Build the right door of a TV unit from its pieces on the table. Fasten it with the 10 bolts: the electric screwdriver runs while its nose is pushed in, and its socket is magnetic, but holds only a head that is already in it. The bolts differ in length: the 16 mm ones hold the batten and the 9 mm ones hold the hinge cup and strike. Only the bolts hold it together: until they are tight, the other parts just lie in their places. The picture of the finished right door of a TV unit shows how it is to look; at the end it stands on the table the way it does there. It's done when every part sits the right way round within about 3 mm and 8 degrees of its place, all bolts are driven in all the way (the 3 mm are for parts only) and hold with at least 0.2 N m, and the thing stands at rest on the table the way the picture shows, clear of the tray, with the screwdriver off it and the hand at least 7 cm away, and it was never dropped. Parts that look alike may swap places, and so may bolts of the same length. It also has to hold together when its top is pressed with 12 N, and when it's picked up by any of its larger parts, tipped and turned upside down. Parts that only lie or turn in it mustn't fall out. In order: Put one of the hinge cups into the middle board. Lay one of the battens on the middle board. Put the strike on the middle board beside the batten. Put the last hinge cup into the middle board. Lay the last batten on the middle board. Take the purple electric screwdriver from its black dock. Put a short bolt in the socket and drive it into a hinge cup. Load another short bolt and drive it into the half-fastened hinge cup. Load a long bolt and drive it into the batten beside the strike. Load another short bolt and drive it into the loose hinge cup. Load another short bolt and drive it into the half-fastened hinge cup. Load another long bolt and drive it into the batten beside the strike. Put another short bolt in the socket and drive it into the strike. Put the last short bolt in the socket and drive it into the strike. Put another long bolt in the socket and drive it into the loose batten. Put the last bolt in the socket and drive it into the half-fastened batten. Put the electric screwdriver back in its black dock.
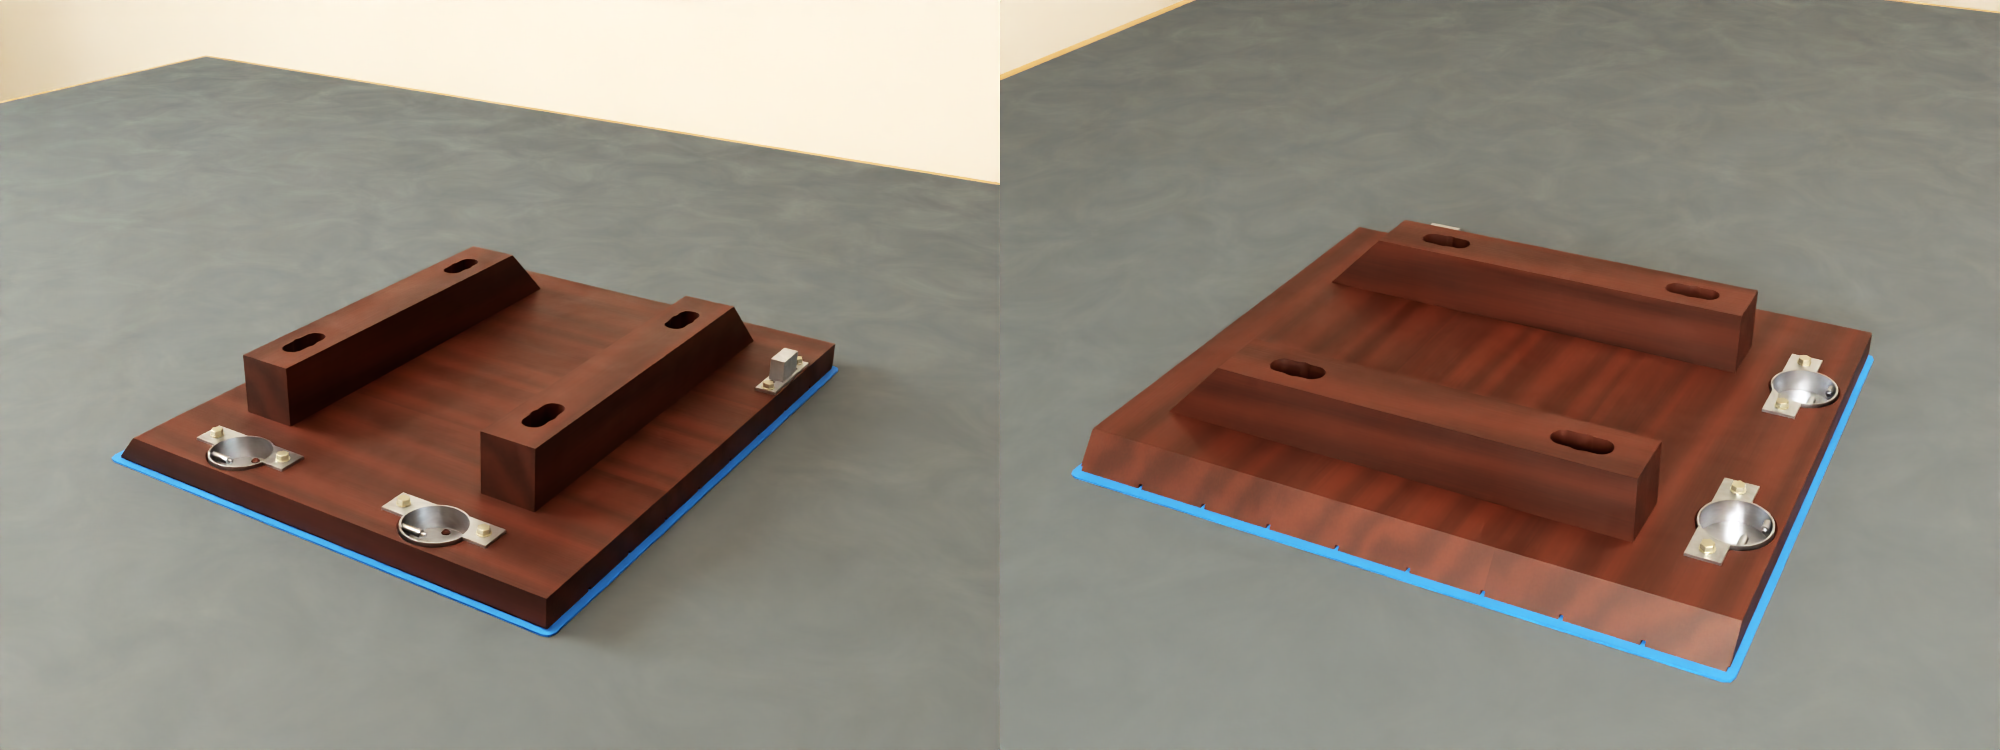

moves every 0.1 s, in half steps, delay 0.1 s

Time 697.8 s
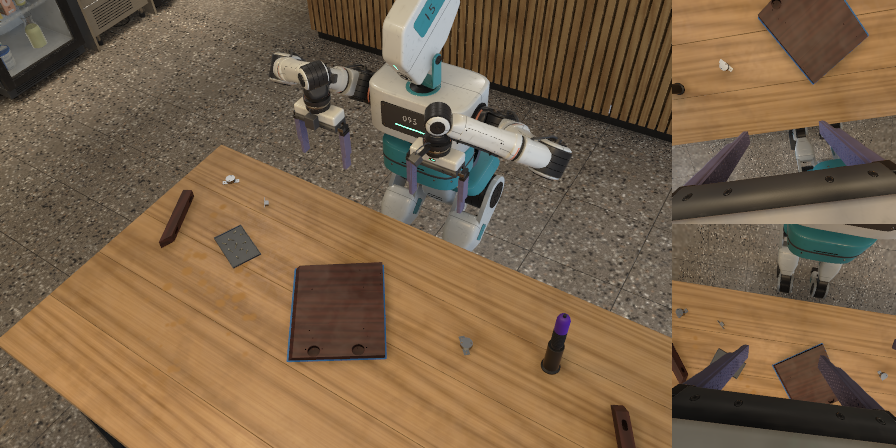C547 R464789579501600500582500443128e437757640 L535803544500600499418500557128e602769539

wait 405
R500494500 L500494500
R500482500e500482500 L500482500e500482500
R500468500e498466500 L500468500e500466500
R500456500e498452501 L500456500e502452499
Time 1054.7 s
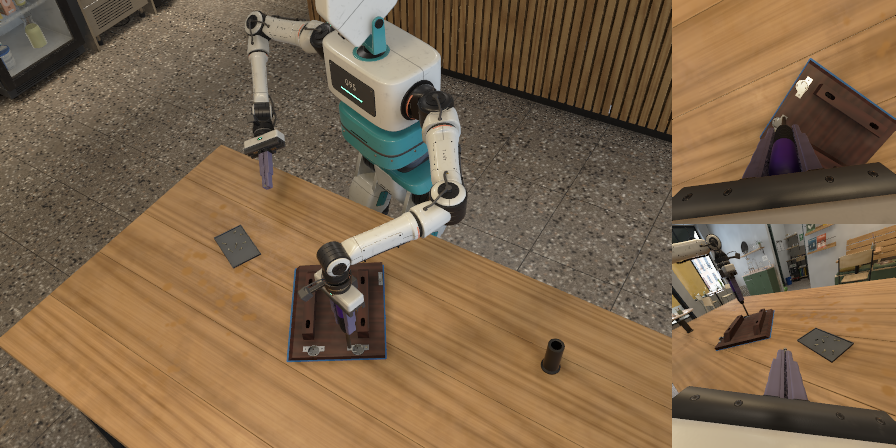C547 R412840609506533406406534506002e410775734 L472839475501600500436500577031e537770508

R532476530463486542500 L502510500
R532476522462490544500
R528482505469494536500 L502512499
R515494479483498519500
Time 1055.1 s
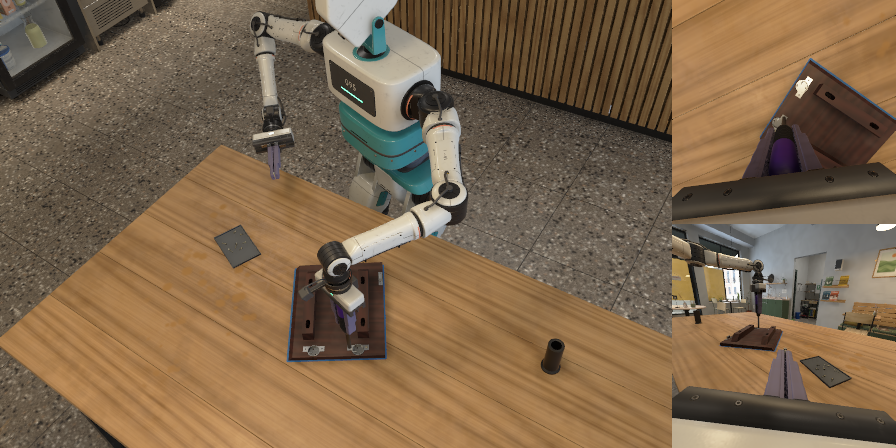C547 R418835614507511401400506494002e412777736 L472839475500600500436500577031e538770508

R506502466494498507500 L500512500
R503502478 L500512500
hold
L502512499
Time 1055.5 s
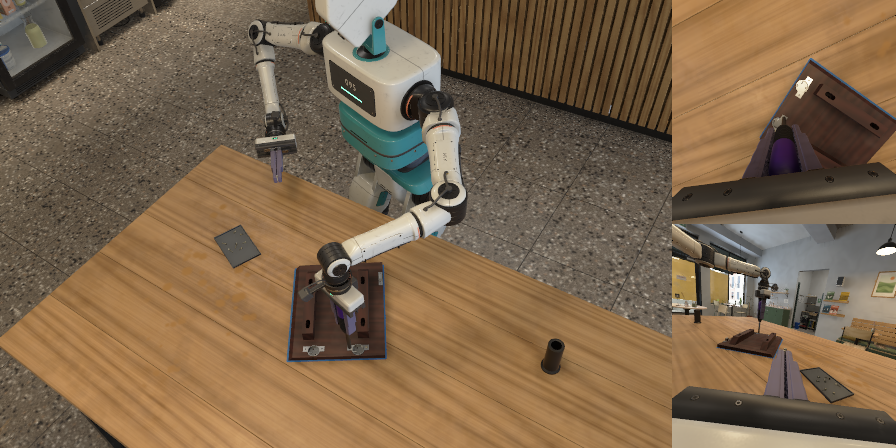C547 R420835610508506400400500492002e410782732 L472839475501600500436500577031e538770508

hold
L500512498
hold
hold
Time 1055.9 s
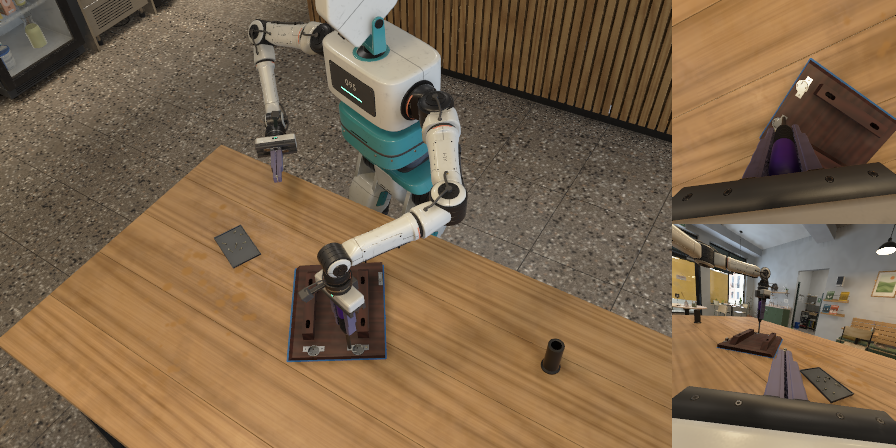C547 R420835610508506400400500492002e410782732 L472839474501600501436500577031e537770508

hold
hold
hold
hold
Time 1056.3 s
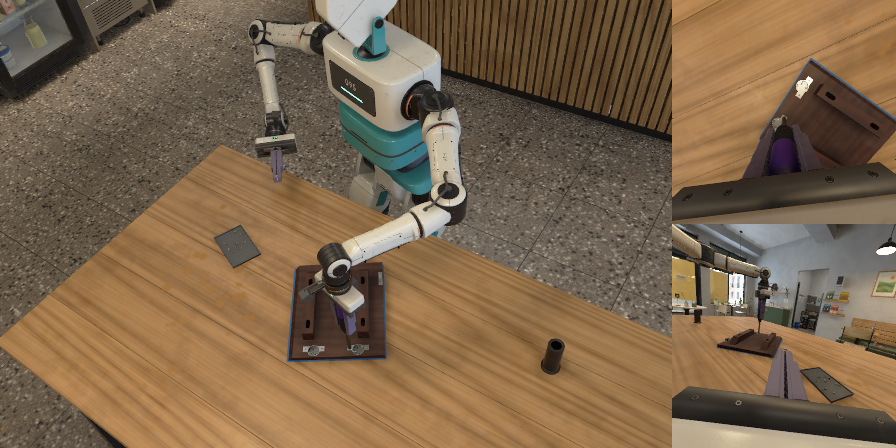C547 R420835610508506400400500492002e410782732 L472839474501600501435500576031e537770508

hold
hold
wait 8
L500508498
L502494500
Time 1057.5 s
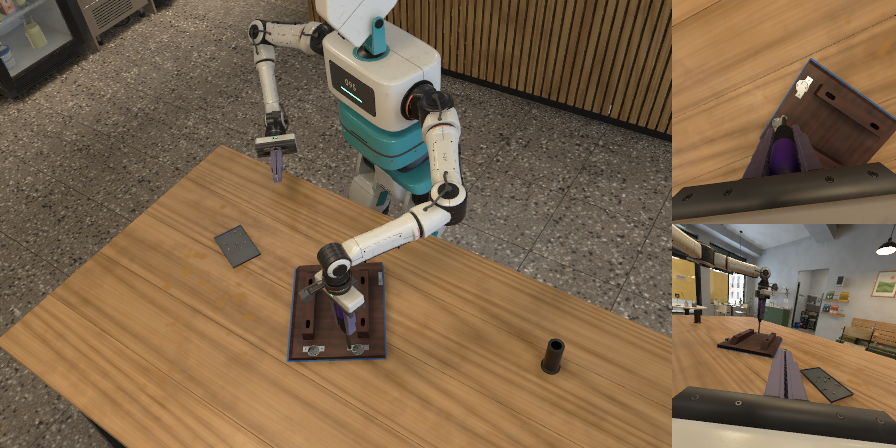C547 R420835610508506400400500492002e410782732 L472839474501600501436500577031e537770508

L501474502
L499452504
L493432513
L484440541
